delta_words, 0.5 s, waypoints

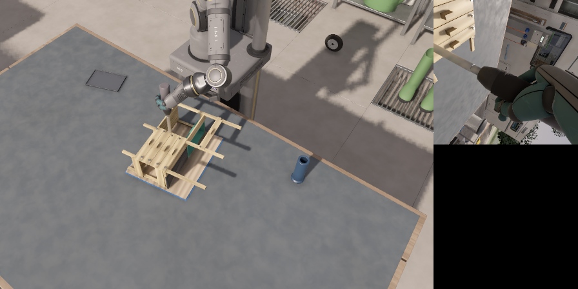R -167 865 809, -66 50 56, -61 8 -79, 0, tips 14 40 103, 18 47 103, 4 32 101. Base. Camera 1138, 1 81 59, 100 -1 0

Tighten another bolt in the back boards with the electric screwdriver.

R left 20 away 12 tipaway 1 tipright 3 open 1t504515493i498489495m500499499 B500500500
